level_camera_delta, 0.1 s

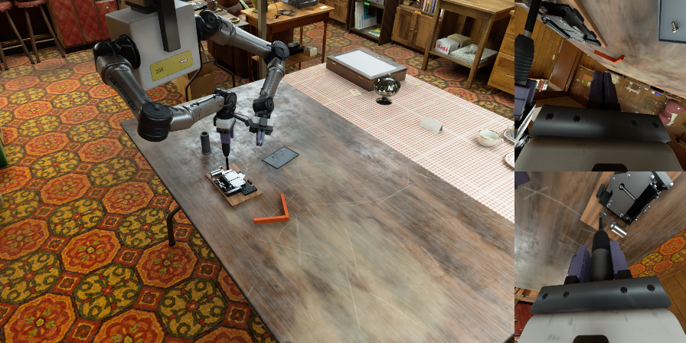R -141 900 1376, 0 100 0, -24 0 -97, 32. L -11 964 1434, -11 55 -83, 97 24 4, 2. Base. Camera 1083, -1 62 79, 100 2 0

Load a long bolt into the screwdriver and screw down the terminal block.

R499499501500496500468 L499500501500500500498 B500500500
